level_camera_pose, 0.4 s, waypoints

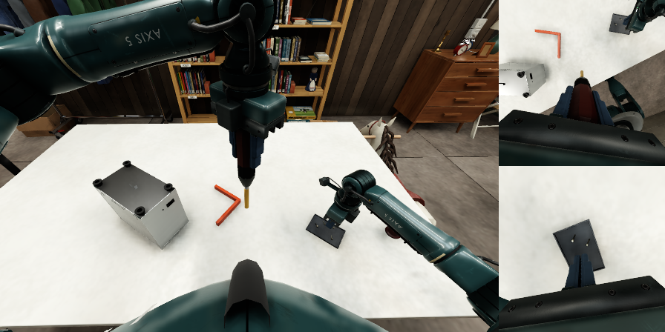R 272 583 338, -5 100 3, 70 2 71, 2. L -6 227 270, -1 100 0, 74 0 -67, 34. Base. Camera 631, 0 68 73, 100 0 0
R568646334495600503570502571002 L499557317499600500574500433034 B500500500

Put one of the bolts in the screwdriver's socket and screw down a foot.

R559642334477597504529503596000 L498564326499600500574501433000
